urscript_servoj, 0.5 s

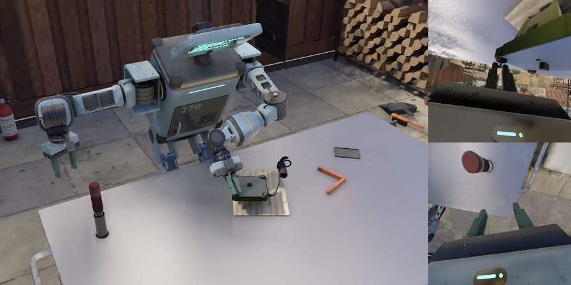R joints 109 89 -57 82 87 -113 -33, 381 -652 265, 0 1 -100, 42 -91 -1, 56. L joints 114 -5 -100 83 -146 83 -84, 597 -105 119, 78 0 -63, 1 100 2, 11. Torso joints 375. Base. Camera 1787 -835 1170, -75 40 -52, 48 88 0
servoj([1.9108, 1.5505, -0.9958, 1.4247, 1.5117, -1.9666, -0.5724]) # right
rq_move(125) # right
servoj([1.9854, -0.0833, -1.7508, 1.4476, -2.5509, 1.4401, -1.4682]) # left
rq_move(230) # left
set_torso([0.375])
set_base([0.000, 0.000, 0.0000])

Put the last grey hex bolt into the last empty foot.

servoj([1.9202, 1.5472, -0.9874, 1.4218, 1.5077, -1.9792, -0.5733]) # right
servoj([2.1028, -0.1779, -2.0622, 1.5250, -2.7455, 1.5129, -1.0979]) # left
rq_move(255) # left
set_torso([0.371])
